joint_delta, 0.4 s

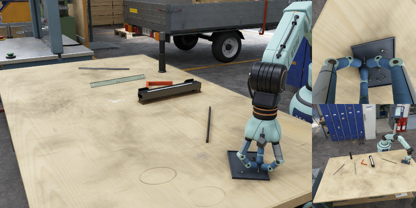R joints -25 49 60 -6 60 104, 561 278 12, 1 1 -100, 24 -97 -1, 15, tips 0 -15 132, 13 7 132, -13 8 132. Torso joints 155. Base. Camera 1174 863 489, -43 -84 -34, -89 46 -1

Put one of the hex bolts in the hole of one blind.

R500507500500494500501t500500500i500500500m500500500 B500500500
